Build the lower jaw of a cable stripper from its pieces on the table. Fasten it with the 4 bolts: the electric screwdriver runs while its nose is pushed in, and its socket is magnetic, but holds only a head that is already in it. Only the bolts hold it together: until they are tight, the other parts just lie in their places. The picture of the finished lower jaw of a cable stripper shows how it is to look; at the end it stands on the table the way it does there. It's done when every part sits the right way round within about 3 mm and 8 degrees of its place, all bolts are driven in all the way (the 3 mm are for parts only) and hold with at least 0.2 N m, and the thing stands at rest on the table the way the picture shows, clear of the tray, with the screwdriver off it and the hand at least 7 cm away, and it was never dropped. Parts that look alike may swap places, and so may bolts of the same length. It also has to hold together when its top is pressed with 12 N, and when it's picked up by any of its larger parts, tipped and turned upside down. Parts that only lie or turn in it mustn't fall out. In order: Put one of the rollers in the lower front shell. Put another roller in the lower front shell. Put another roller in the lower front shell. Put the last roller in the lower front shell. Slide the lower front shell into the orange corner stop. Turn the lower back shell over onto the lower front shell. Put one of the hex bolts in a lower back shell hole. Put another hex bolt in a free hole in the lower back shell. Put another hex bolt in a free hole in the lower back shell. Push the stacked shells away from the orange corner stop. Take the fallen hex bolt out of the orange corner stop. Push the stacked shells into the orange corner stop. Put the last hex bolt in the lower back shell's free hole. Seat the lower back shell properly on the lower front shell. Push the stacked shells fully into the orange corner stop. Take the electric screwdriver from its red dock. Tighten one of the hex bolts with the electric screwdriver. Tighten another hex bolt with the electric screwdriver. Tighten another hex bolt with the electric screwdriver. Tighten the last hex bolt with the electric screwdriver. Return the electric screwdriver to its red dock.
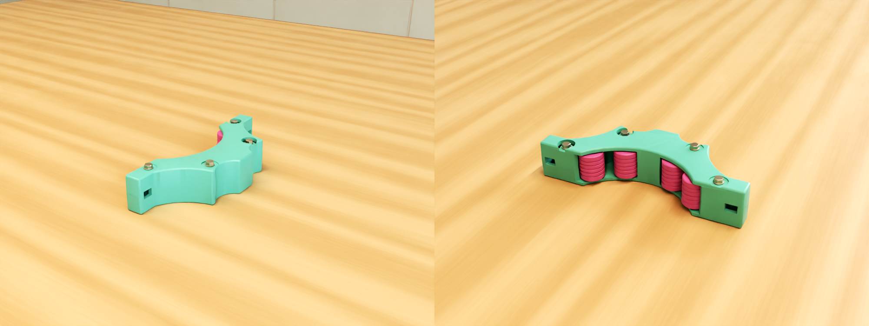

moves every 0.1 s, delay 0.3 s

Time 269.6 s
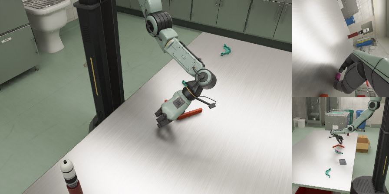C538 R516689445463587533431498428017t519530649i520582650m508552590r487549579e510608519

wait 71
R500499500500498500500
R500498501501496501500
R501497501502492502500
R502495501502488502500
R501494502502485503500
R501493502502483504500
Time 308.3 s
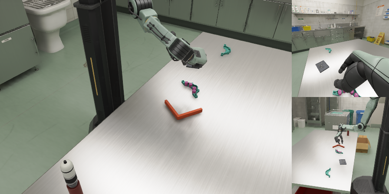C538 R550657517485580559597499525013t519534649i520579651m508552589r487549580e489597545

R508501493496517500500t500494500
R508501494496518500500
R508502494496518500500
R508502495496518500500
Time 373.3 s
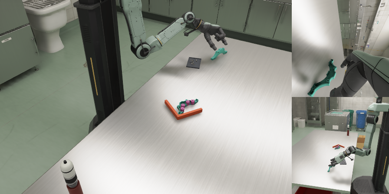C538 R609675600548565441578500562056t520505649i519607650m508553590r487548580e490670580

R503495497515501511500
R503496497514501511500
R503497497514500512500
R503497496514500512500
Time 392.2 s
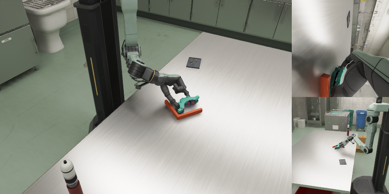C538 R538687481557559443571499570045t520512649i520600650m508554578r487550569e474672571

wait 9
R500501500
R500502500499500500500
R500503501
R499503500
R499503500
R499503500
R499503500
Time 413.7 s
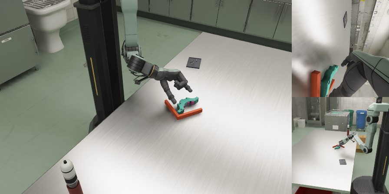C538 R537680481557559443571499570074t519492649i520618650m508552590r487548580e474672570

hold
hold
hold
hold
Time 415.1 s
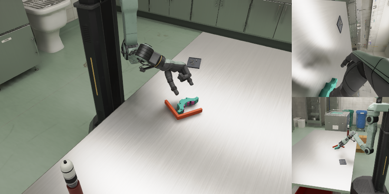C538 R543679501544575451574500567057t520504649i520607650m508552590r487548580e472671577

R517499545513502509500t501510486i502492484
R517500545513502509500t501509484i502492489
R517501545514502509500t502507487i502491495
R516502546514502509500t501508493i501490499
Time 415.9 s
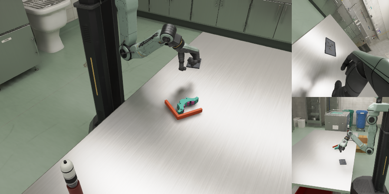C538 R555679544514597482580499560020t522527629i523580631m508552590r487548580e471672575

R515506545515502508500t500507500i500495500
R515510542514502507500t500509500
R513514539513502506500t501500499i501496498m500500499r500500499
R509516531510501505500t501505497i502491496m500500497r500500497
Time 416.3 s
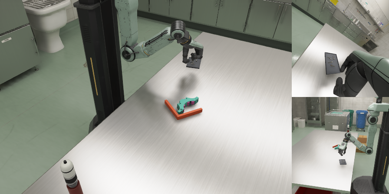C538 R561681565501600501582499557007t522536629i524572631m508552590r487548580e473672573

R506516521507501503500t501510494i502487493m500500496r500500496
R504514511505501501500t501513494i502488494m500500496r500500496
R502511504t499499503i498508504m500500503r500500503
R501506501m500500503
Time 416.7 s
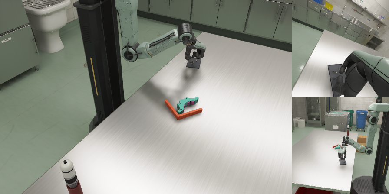C538 R565688579492599515584499555000t523544626i526562627m508552586r487548577e473672573

Rm500500503
Rt500498501m500500502
Ri500501500m500500501
hold
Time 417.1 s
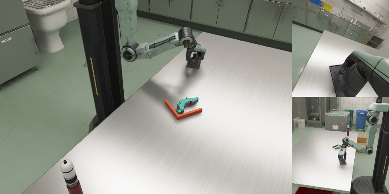C538 R565691580492598517584497554000t522543628i524569630m508552588r487548580e472672574

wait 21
R501501502
R501502504500499500500
R500502506
R500503507500499500500
R501505505
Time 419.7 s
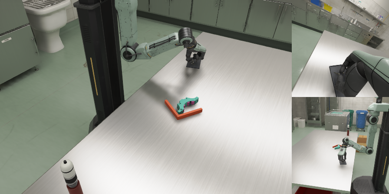C538 R565691581492598517584497554000t522543628i524570630m508552589r487548580e472672574

R501506503
R500505501
R499504500
R500503500
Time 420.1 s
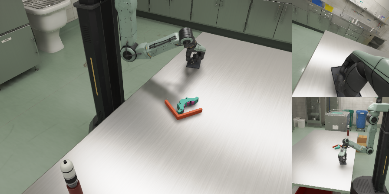C538 R566693583492598517583497556000t522543628i524570630m508552589r487548580e471672574

R500502500
hold
hold
hold
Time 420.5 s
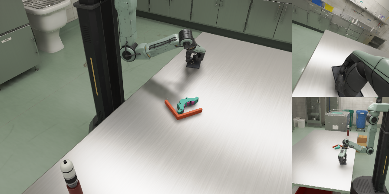C538 R565694583492598517583497556000t522543628i524570630m508552589r487548580e471672574

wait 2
Rt500502501i500498500
Rt500504500i501495500
hold
Rt499504500i500495500
Ri500496500
Rt500503501
Rt500499500i500499499
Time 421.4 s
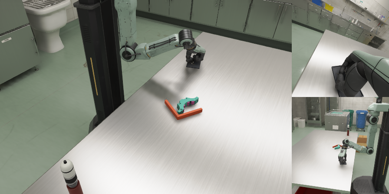C538 R565695583492598517583497556000t523546628i525566631m508552589r487548580e471672574

Rt501501499i501498498m500500497r500500497
Rm500500496r500500496
Rt500502499i500498499m500500496
Rm500500496r500500496
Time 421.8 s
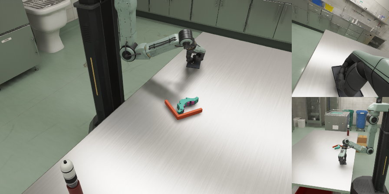C538 R565694583492598517583497556000t522548628i525564630m508552589r487548580e471672574

Rm500500496
Rm500500497r500501497
Rm500501497r500501498
Rr500501498
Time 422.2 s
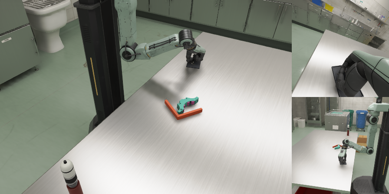C538 R565695583492598517583497556000t522548628i525563630m508552583r487548574e471672574

hold
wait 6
R500499500i500498500
R500496498t500501500i500499500m500499501r500500501
R499492494498499499500m500499502r500500502
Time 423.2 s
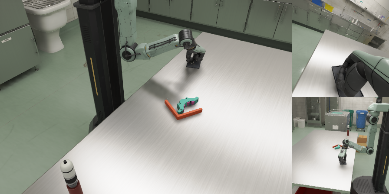C538 R565695583492598517583497556000t522548628i525563630m508553580r487550571e471672574

R496488488496498497500m500499503
R492485480493497495500m500500503r500500502
R489485470490497493500r500499502
R486485463487496492500m500500502r500499502
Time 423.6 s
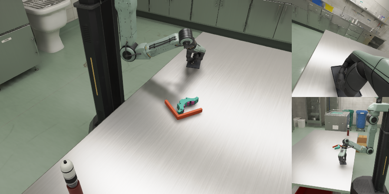C538 R565692581493599515582497557000t522548628i525563631m508552581r487550573e471672574

R485485460486495491500m500500502r500500502
R486486458486495490500
R486487457487496490500r500500501
R486489456487496490500m500500501
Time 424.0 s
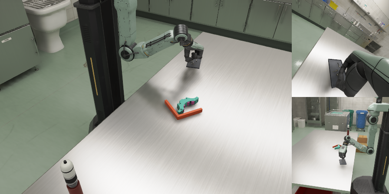C538 R560685567505600499579497561000t522548628i525563631m508552584r487549575e469671576

R487492456486495490500
R488493457486495490500
R488494457487496489500
R487496457487496489500r500500501
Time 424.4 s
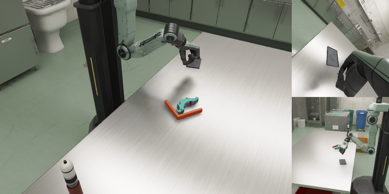C538 R555680547522596481574496567000t522548628i525563631m508552586r487549576e467671579

R485498457487495489500
R485498456488495488500
R487499456488496488500
R488501456488496488500
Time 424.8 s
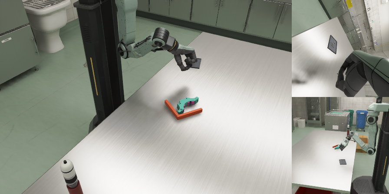C538 R550677527540585466568497573000t522548628i525563631m508552586r487549577e469671581

R488502457488496488500
R487503457489496487500
R487506456489496487500
R487508455489496487500
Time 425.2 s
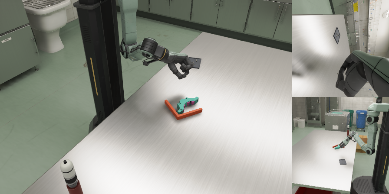C538 R545676508558569457562497579000t522548628i525563631m508552586r487549577e472671578

R487509455490496487500
R488510459491497488500
R489511466493498490500
R492510476495498493500
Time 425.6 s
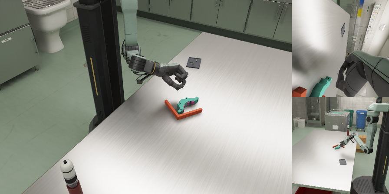C538 R540678488574547453555497583000t522548628i525563631m508552586r487549577e474671568

R495509486496499496500t500500499
R498508493t501500500
R499505498
R500502500500500500500
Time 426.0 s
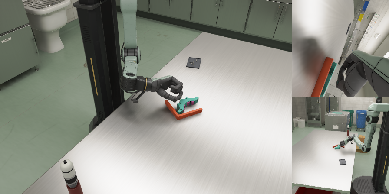C538 R536682475582531453551497586000t522548628i525563631m508552586r487549577e474671559

R500501500500500500500t499500500
hold
hold
hold
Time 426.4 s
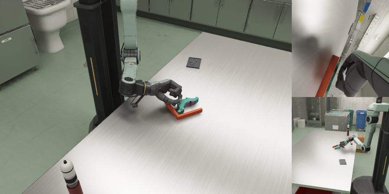C538 R536684474583530452551497586000t523547628i525563631m508552586r487549577e474671558

hold
hold
hold
hold
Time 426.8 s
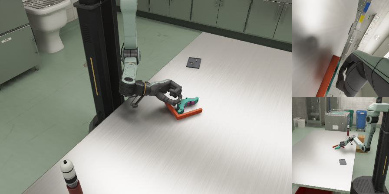C538 R536684474582530452551498586000t522547628i525563631m508552586r487549577e474671558

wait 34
R500501500500499500500
R500503500501497500500
R500503500502496500500
hold
hold
hold
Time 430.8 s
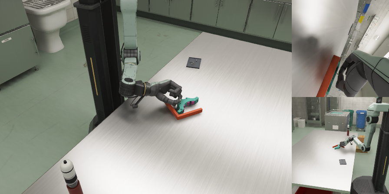C538 R536685474584531455548497587000t522547628i525563631m508552586r487549577e474670556

hold
hold
hold
hold
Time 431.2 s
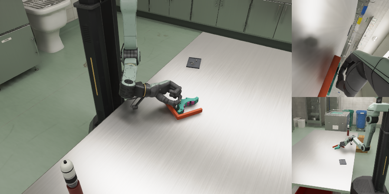C538 R536685474584531456547496588000t522547628i525563631m508552586r487549577e474670556

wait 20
R500501500
R500502500
R500502500
hold
hold
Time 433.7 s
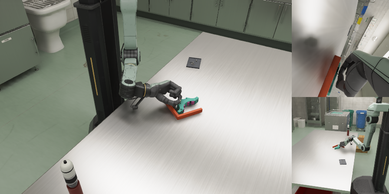C538 R536685474584531456547496588000t522547628i525563631m508552586r487549577e474670556

hold
hold
hold
hold
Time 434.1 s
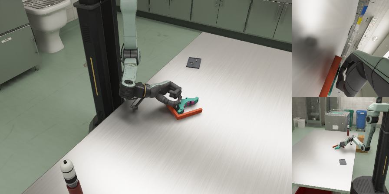C538 R536685474584531456547496588000t522547628i525563631m508552586r487549577e474670556

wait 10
R500498500
R500496500
R500495500
R500496500
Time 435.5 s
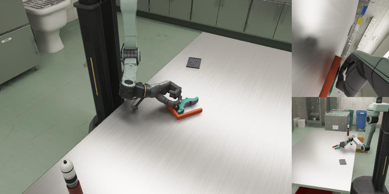C538 R536685474584531456547496588000t522547628i525563631m508552586r487549577e474670556

hold
R500499500
hold
hold
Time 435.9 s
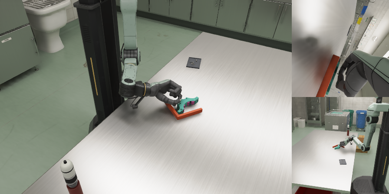C538 R536684474584531456547496588000t522547628i525563631m508552586r487549577e474670556

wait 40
R500501500497500500500
R500502501493501500500
R500503502491502499500
R500504502491502499500
R500503501494501500500
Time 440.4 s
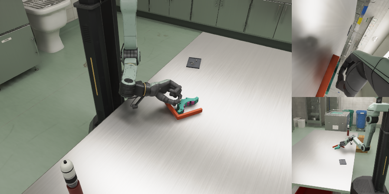C538 R536684474584530455548499588000t522547628i525563631m508552586r487549577e474670557

R500501500
hold
hold
hold
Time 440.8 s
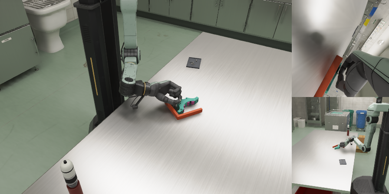C538 R536685474583524450549508587000t522547628i525563631m508552586r487549577e474671560

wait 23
Rt500496501i499505500m500500501
Rt500487502i498515501m500500503r500500502
Rt500482499i497522500
Rt501483500i498519499m499500502r500500502
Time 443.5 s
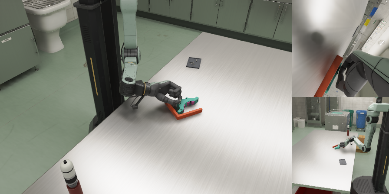C538 R536685474583524450549508587000t522547628i525563630m508552586r487549577e474671560

Rt500489499i499511499
Rt500494500
hold
hold
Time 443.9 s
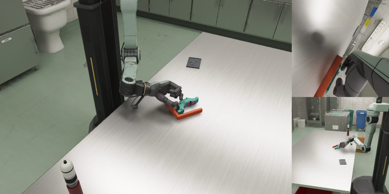C538 R536685474583524450549508587022t522527629i522586630m508552589r487549579e474671560

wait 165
R501497500
R502494500
R505491500502501502500
R509488500503501505500
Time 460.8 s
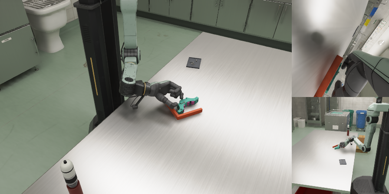C538 R536685474583524450549508587027t522524629i522589630m507552589r487549580e474671560

R515486500505501508500
R520486500507501511500
R524486499508501513500
R526487499509501513500
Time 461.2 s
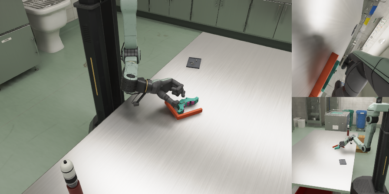C538 R538681474582528450550508586027t522524629i522589630m507552589r487549580e474671560

R526487499509501513500
R526487500509500514500
R527488499509500514500
R527488498509501513500
